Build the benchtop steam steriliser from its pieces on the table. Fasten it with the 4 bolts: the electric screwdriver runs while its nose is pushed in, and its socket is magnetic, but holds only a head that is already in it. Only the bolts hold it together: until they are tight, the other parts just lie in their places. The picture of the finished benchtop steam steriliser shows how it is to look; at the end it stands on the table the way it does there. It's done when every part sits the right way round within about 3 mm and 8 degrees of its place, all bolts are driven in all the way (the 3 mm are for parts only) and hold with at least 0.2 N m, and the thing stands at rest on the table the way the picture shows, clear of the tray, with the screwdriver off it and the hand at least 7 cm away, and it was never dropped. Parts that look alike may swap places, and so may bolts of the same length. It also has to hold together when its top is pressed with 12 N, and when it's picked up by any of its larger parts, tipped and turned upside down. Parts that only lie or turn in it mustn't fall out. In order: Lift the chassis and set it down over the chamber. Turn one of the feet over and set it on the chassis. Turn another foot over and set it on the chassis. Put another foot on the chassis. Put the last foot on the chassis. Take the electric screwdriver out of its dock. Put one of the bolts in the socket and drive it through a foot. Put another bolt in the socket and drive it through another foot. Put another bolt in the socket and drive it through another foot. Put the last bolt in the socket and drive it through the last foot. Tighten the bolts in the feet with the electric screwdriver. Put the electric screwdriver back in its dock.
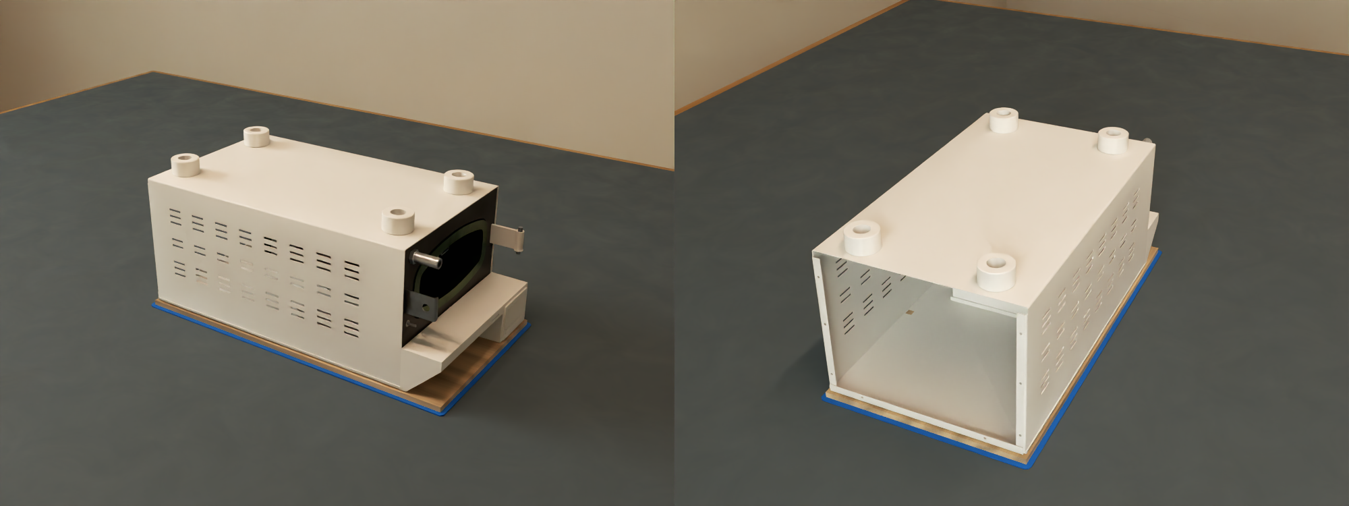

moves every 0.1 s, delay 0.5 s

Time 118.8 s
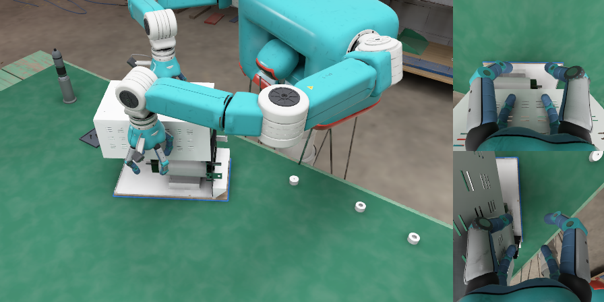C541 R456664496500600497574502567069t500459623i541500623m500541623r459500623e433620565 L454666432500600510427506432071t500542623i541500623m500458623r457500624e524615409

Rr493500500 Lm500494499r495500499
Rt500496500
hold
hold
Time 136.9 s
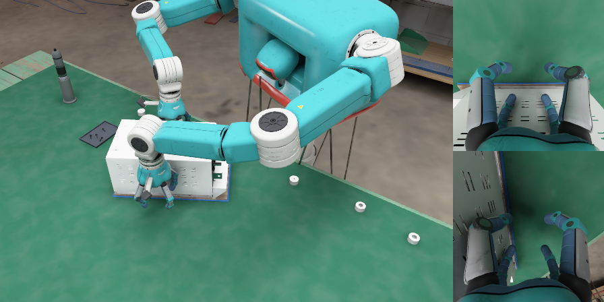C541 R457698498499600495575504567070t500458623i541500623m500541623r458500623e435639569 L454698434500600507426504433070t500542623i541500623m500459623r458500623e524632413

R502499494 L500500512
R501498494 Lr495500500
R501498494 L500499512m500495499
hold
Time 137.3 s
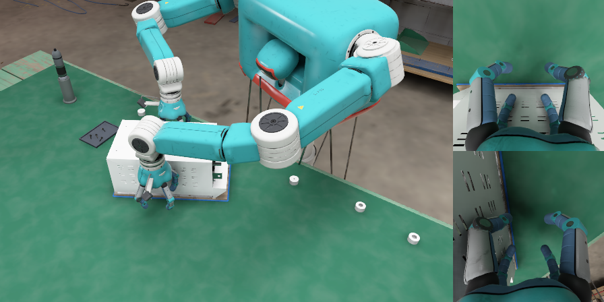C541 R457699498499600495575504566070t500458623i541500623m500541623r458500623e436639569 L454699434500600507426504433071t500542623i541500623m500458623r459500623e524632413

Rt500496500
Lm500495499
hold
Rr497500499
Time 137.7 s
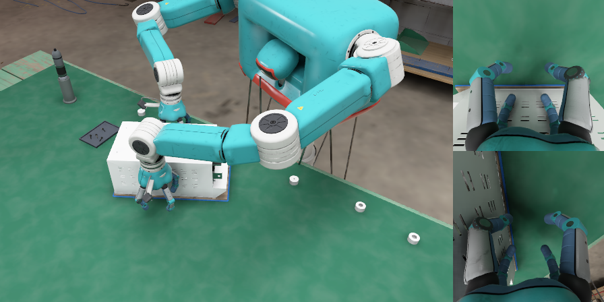C541 R457700498499600495575504567069t500459623i541500623m500541623r458500623e436640569 L454700434500600507426504433071t500542623i541500623m500457623r459500623e524633413

hold
hold
Rt500496500
hold
Rr495500500
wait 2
Rt500497500
hold
Rr495500500
hold
Rt500498499
Rr496500499
Rt500498499
hold
R502496494t500497500
L501498512
R503497494
Rt500497500
R503497496 L501498510
R503497498 L501498509
R503496500 L501498507
R503496502 L501498504
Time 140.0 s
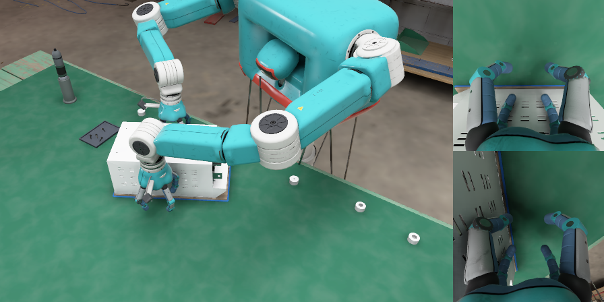C541 R457700498499600494575504567070t500458623i541500623m500541623r459500623e436640569 L454700434500600507426505433070t500542623i541500623m500458623r458500623e524633413

R502497507 L501498499
R502498511t500499500r497500500 L500498494m500496500
R501499513t500504500i494500500m500494500r507500500 L500498490m500499500
R501499510t500509499i489500498m500489498r513500499 L500498491m500504500r502500500
R501498506t500511498i486500497m500486497r517500498 L501498495r503500500
Rt500499500i505500500m500505500r499500500
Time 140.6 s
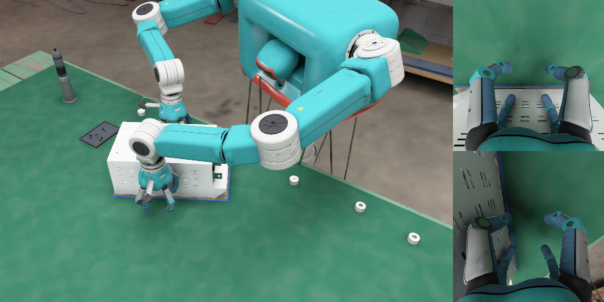C541 R458700498499600495574504567072t500456623i541500623m500541623r455500623e436640570 L454701433500600507426505433073t500542623i541500623m500456623r457500623e524633413

Lr502500500
hold
Rr496500501
hold
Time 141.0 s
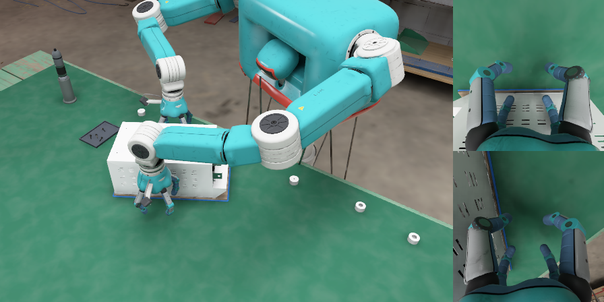C541 R458700503499600496574504567055t500464622i532500622m500532622r465500622e435639573 L454700430500600506426504433073t500542623i541500623m500456623r456500623e524633412

R501499500
hold
hold
hold
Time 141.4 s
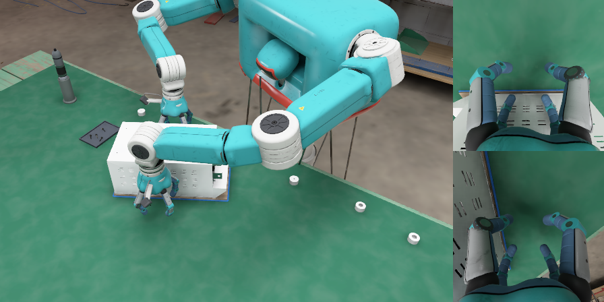C541 R458700503499600496574504567068t500459623i541500623m500541623r460500623e435639573 L454700430500600506426504433071t500542623i541500623m500457623r457500623e524633412

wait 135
R500496501
R500491501
R501482500
R501473500
R500468500500501500500
R499468502t500501500i499500500m500499500r501500500
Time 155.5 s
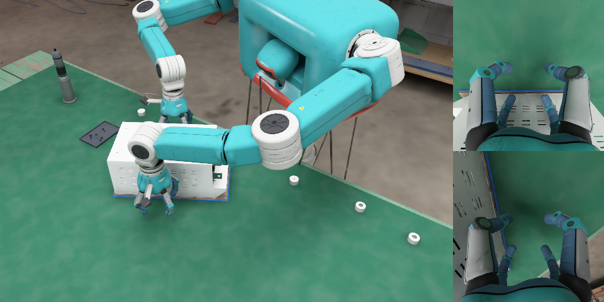C541 R458699503499600496574504567069t500459623i541500623m500541623r458500623e435639573 L454700430500600506426504433071t500542623i541500623m500457623r458500623e524633412

R495473506500502500500t500505500i495500500m500495500r505500500
R491481513501504500500
R484492520501506500500t500505500i495500500m500495500r505500500
R478503526501508499500t500505500i495500500m500495500r505500500
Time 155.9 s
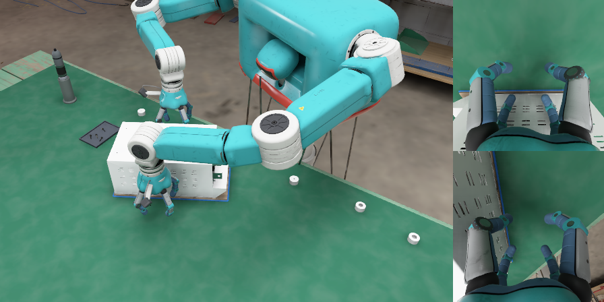C541 R458690503499600496574504567069t500459623i541500623m500542623r458500623e434634573 L454700430500600506426504433071t500542623i541500623m500457623r458500623e524633412

R475510528501509499500t500505500i495500500m500495500r505500500
R475512529501510500500t500501500i498500500m500498500r502500500
R475511528501510500500t500504499i494500499m500494499r507500498
R475511528501509500500t500507498i489500498m500489498r512500497
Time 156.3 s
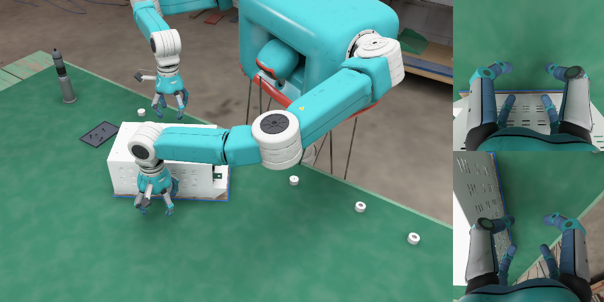C541 R453682508499600496578503562061t500463623i537500623m500537623r463500623e433629579 L454700430500600506426504433071t500542623i541500623m500457623r458500623e524633412

R475511527500509499500t500510498i486500497m500486497r514500496
R476512528500509499500t500498501i502500501m500502501r497500501
R476512528501509500500
R476512528501510500500
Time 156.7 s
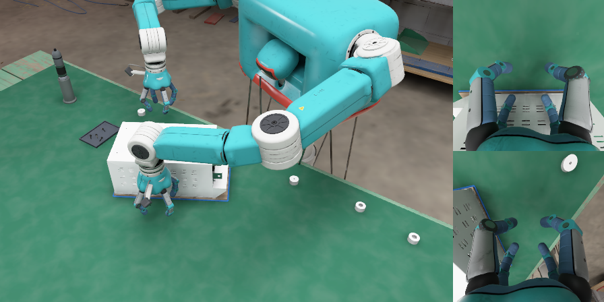C541 R442687520499600498586502551052t500467623i533500623m500533623r467500623e434629593 L454700430500600506426504433071t500542623i541500623m500457623r458500623e524633412

R479512526501509500500
R483513522501507500500
R488512515501505500500
R494509507
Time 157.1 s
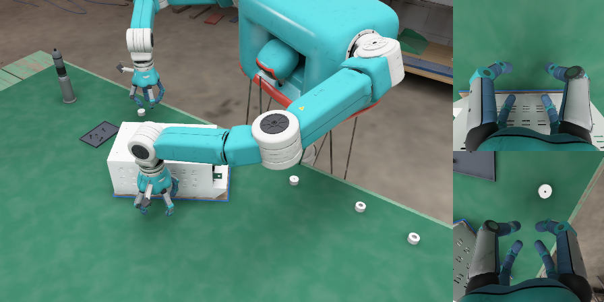C541 R430693534500600499593500537046t500469623i529500623m500529623r471500623e437629604 L454700430500600506426504433071t500542623i541500623m500457623r458500623e524633412

R499504503
R500500501
hold
hold
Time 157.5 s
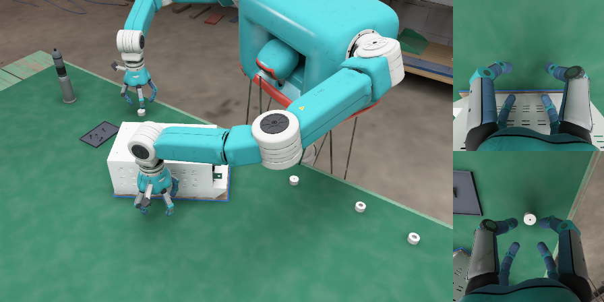C541 R423699542501600500596499527050t500468623i531500623m500531623r468500623e439629610 L454700430500600506426504433071t500542623i541500623m500457623r458500623e524633412

hold
hold
R501498500
hold
hold
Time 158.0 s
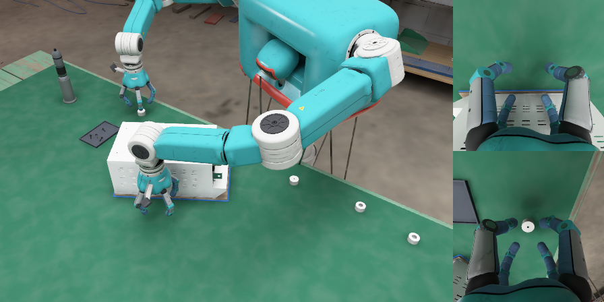C541 R423700542501600500596499527050t500468623i531500623m500531623r468500623e440630610 L454700430500600506426504433071t500542623i541500623m500457623r458500623e524633412

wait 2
R501502500
R501507500e499501498
R501513500
R501516500
R502515500
R501509500
R501504500
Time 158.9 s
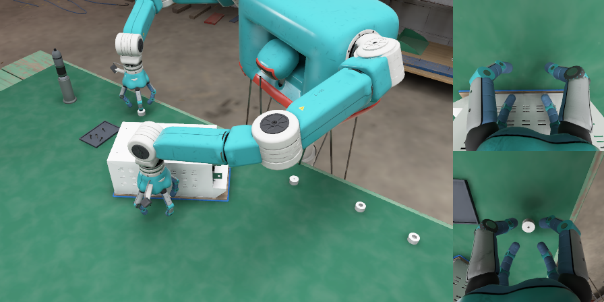C541 R423702542501600500596499527050t500468623i531500623m500531623r468500623e439630610 L454700430500600506426504433071t500542623i541500623m500457623r458500623e524633412

hold
hold
R501498501t500506500i494500500m500494500r505500500
Rt500512500i488500500m500488500r511500500
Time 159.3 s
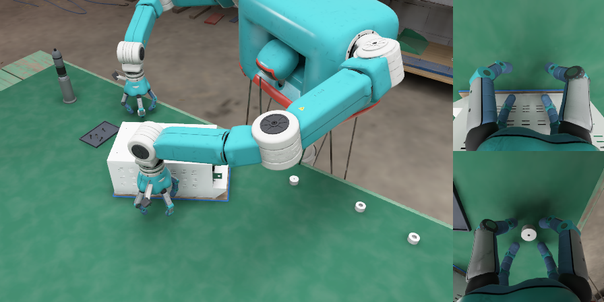C541 R423709542501600500596499527050t500468623i531500623m500531623r468500623e440633609 L454700430500600506426504433071t500542623i541500623m500457623r458500623e524633412

Rt500512500i488500500m500488500r512500500
Rt500512500i488500500m500488500r512500500
Rt500510500i489500500m500489500r512500500
Rt500503499i495500498m500495498r505500498
Rt500505497i491500495m500490495r507500496
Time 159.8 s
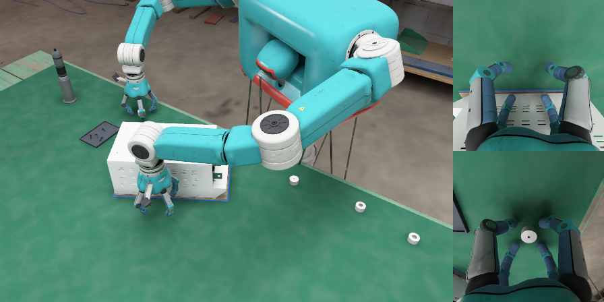C541 R423709542501600500596499527045t500471623i529500623m500529623r470500623e440634609 L454700430500600506426504433071t500542623i541500623m500457623r458500623e524633412

Rt500508494i487500492m500486492r511500493
Rm500487493
Rt500508496i489500494r510500495
hold
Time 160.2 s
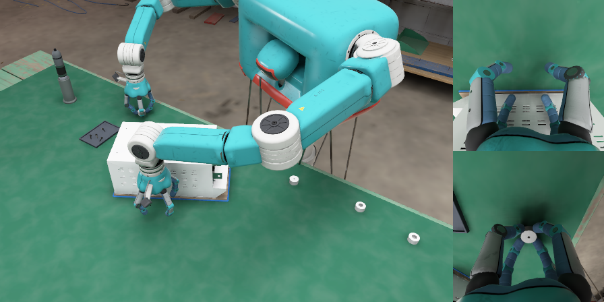C541 R423708542501600500596499527022t500483624i518500624m500518625r482500624e440634609 L454700430500600506426504433071t500542623i541500623m500457623r458500623e524633412

hold
Ri489500495m500488494
hold
hold
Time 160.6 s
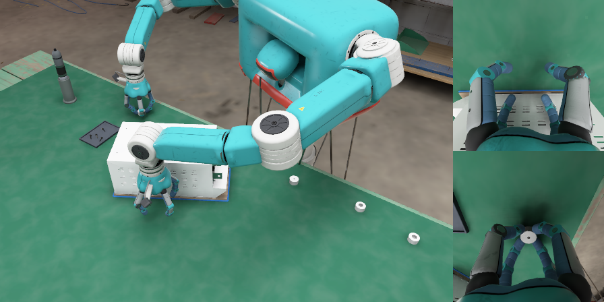C541 R423709542501600500596499527021t500483622i517500622m500517623r483500622e440634609 L454700430500600506426504433071t500542623i541500623m500457623r458500623e524633412

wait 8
R501497500 L500496501
R502492499499501500500 L500492501
R504485496497503499500 L500484501
R509477490494507496500 L501474500
R515472482490512492500 L501466500
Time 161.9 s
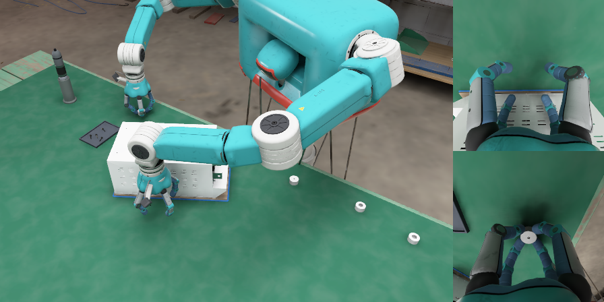C541 R423709542501600500596499527021t500483622i517500622m500518623r483500622e440634609 L454700430500600506426504433071t500542623i541500623m500457623r458500623e524633412

R520472475487516488500 L501464501501500501500
R522473472485518486500 L502462502503499501500t500493500i492500500m500508500r507500500
R523473471485519484500 L504460504505497502500t500488500i488500500m500512500r512500500
R524472471486519483500 L507460507509495505500m500512500r512500500
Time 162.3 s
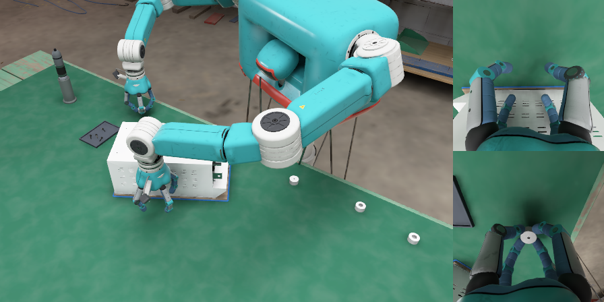C541 R425703539503600495597498522021t500483622i517500622m500518623r483500622e440632610 L454694430500600506426504433071t500542623i541500623m500457623r458500623e524629411

R524472470487518482500 L512465511514492507500t500497499i495500499m500505500r505500499
R523472470487517481500 L515471514518489509500t500493498i490500497m500510498r510500498
R523472471488516480500 L517477517522487510500t500490497i486500495m500514496r514500496
R524471471489515479500 L518481519525487509500
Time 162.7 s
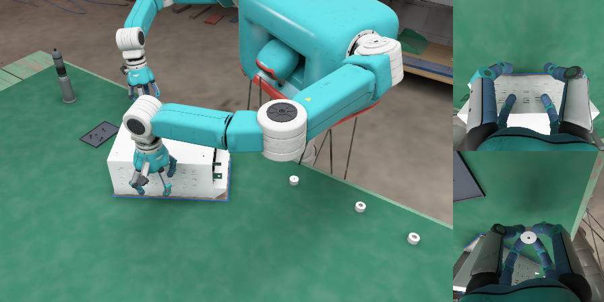C541 R434691527519594472598480498021t500483622i517500622m500517623r483500622e440631612 L455678431498599510427505432060t500536623i536500623m500463623r463500623e526622407

R525472470489514478500 L519483520526488509500t500503502i505500502m500496502r496500502
R525473470489513477500 L519484520527489508500
R524473471490512476500 L519484520528489507500
R524473471491511475500 L518484519528490506500
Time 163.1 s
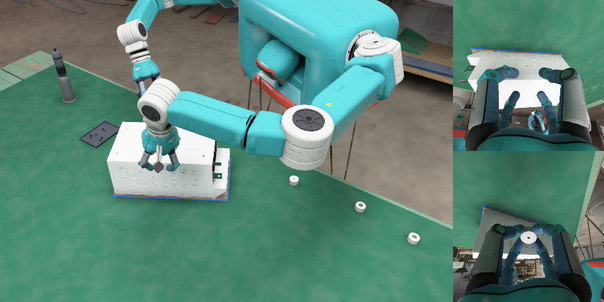C541 R445679513533579449585452480021t500483622i517500622m500517623r483500622e441634612 L460665437482593533437515424039t500527621i525500621m500474621r474500621e538622397

R524473470491509474500 L518484520529491505500
R523473470492508474500i489499495r509499496 L518484520529493505500
R524473470492507474500i489499495r509499496 L518484520530494504500
R525473471492505474500i489499495r509499496 L518485520530495504500
